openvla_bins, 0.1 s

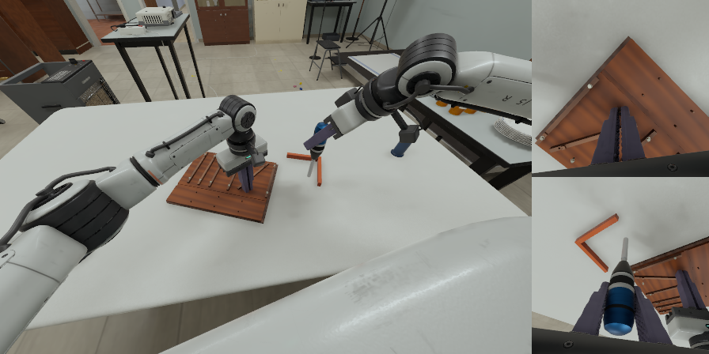R 134 -98 485, -34 21 91, -78 48 -40, 37. L -59 32 570, 0 64 77, -77 49 -40, 5. Base. Head -20 50. Camera 492, 0 -64 -77

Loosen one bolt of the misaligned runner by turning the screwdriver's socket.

128 128 128 128 128 128 55 127 128 128 129 122 120 0 128 128 128 128 128
